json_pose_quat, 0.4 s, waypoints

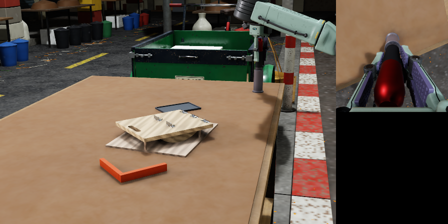R 552 -458 153, 0 0 -100, -46 -89 0, 30. Base. Camera 386 1511 483, 27 -92 -28, -96 -27 -2
{"arm": {"position": [0.552, -0.458, 0.153], "rotation": [0.001, 0.972, -0.237, 0.001], "gripper": 0.030}, "base": [0.000, 0.000, 0.000]}

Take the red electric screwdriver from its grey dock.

{"arm": {"position": [0.553, -0.459, 0.170], "rotation": [0.000, 0.973, -0.230, 0.000], "gripper": 0.015}}
